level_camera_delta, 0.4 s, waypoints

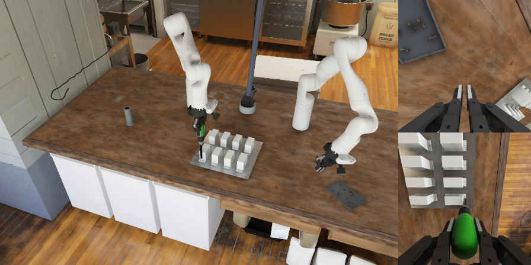R -23 975 1244, 0 100 1, -38 1 -93, 34. L 525 1095 1097, -32 93 19, -93 -27 -25, 7. Camera 1190, -2 62 78, 100 3 0

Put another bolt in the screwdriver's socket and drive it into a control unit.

R500499500500500500490 L524504480509452482501
